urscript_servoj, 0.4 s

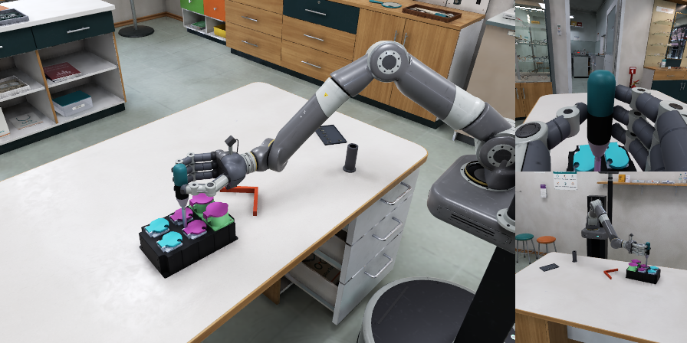R joints -23 54 21 88 116 58 -91, 629 638 235, 31 95 0, 95 -31 0, 30, tips 0 -28 175, 30 24 178, 0 24 177, -30 25 178. Torso joints 679. Base. Camera -129 1197 915, 55 -61 -57, -74 -67 1
servoj([-0.3994, 0.9487, 0.3723, 1.5365, 2.0295, 1.0122, -1.5806])
rq_move(205)
set_thumb([0.000, -0.028, 0.175])
set_index([0.030, 0.024, 0.178])
set_middle([0.000, 0.024, 0.177])
set_ring([-0.030, 0.025, 0.178])
set_torso([0.679])
set_base([0.000, 0.000, 0.0000])

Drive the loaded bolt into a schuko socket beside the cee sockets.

servoj([-0.4039, 0.9523, 0.3730, 1.5272, 2.0315, 1.0070, -1.5759])
rq_move(231)
set_thumb([0.000, -0.005, 0.166])
set_index([0.030, 0.011, 0.174])
set_middle([0.000, 0.012, 0.173])
set_ring([-0.030, 0.012, 0.174])
set_base([0.000, 0.000, 0.0001])
